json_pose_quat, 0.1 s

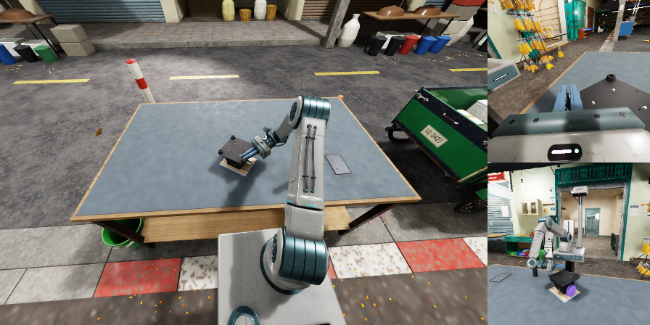R 516 86 147, -42 89 -19, 90 43 -1, 6. Base. Camera -1 142 756, 62 -6 -78, -10 -99 0
{"arm": {"position": [0.516, 0.086, 0.147], "rotation": [0.538, -0.417, -0.651, -0.337], "gripper": 0.006}, "base": [0.000, 0.000, 0.000]}

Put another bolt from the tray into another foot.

{"arm": {"position": [0.517, 0.085, 0.142], "rotation": [0.537, -0.417, -0.650, -0.338], "gripper": 0.000}}
